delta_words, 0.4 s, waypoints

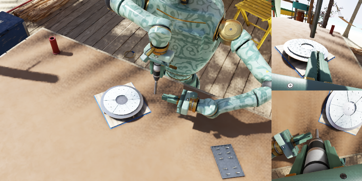R 89 696 719, 0 100 0, -87 0 50, 33. L 136 856 720, -92 7 38, 38 -1 93, 2. Base. Camera 976, 0 75 66, 100 0 0

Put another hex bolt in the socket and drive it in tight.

R right 15 down 1 near 1 tipaway 0 close 10 L left 16 down 2 away 7 tipright 1 open 4 B500501500
